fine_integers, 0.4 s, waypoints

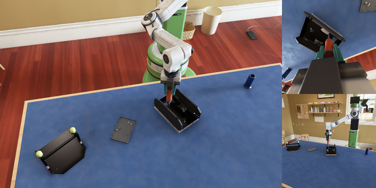R 800 -290 939, 6 2 -100, -36 -93 -4, 30. Base. Camera 1539 -594 1819, -64 13 -75, 20 98 0
80016,-29040,93878,-30542,5689,-850,2979,0,0,0

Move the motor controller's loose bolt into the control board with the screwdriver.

80062,-29052,94090,-30573,5687,-816,0,-69,5,-1
